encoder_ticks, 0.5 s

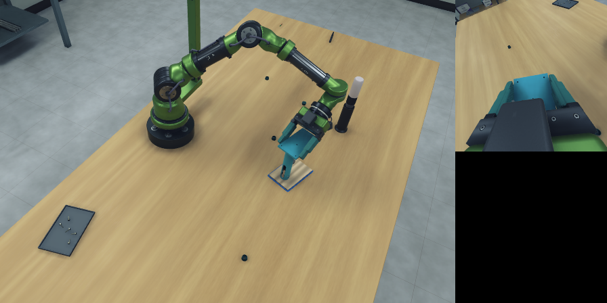R joints -38 51 -30 73 -58 110 90, 444 18 909, -24 -78 -58, -95 31 -3, 73. Camera 613 -773 1724, -30 61 -74, 87 48 4
1616,2626,1705,2874,1385,3305,3077,73

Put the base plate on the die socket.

1617,2635,1708,2875,1388,3303,3079,94
